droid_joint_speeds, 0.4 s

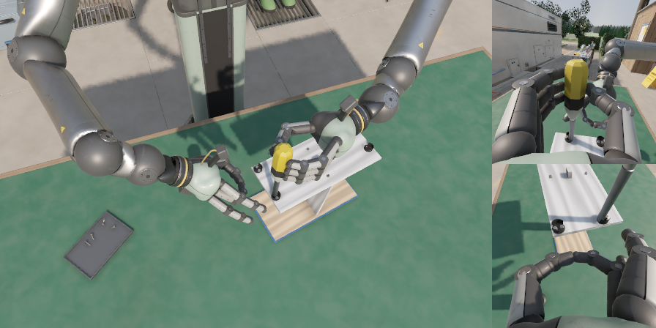R joints 31 39 -33 87 -69 3 107, 549 -115 945, 13 78 -61, 99 -6 13, 0, tips 0 -8 128, 23 77 145, 0 4 130, -23 78 145. L joints 56 40 -84 92 5 25 151, 598 -55 1101, 26 -96 2, -96 -26 -1, 27, tips 0 24 145, 23 -20 146, 0 -20 146, -23 -20 147. Torso joints 842. Base. Camera 863 -233 1634, -46 18 -87, 33 94 2

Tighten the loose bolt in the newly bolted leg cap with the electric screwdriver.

[0.00, 0.00, 0.00, 0.01, 0.00, 0.00, 0.00, 1.00, 0.000, 0.000, 0.000, 0.000, 0.000, 0.000, 0.000, 0.000, 0.000, 0.000, 0.000, 0.000, 0.00, 0.04, -0.02, 0.09, 0.03, -0.04, -0.14, 0.90, 0.000, 0.000, 0.000, 0.000, 0.000, 0.000, 0.000, 0.000, 0.000, 0.000, 0.000, 0.000, 0.000, 0.000, 0.000, 0.000]
